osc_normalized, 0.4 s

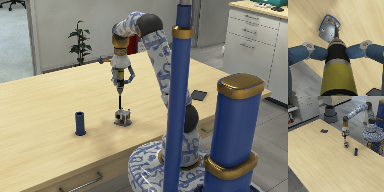R 541 -62 196, 2 -1 -100, 46 -89 2, 29, tips 0 -21 132, 22 11 132, -18 9 132. Base. Camera -744 821 884, 70 -56 -43, -61 -79 3

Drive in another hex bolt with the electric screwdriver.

[0.012, -0.009, -0.002, 0.016, 0.022, 0.002, 0.80, 0.000, 0.000, 0.000, 0.000, 0.000, 0.000, 0.000, 0.000, 0.000, 0.000, 0.000, 0.000]
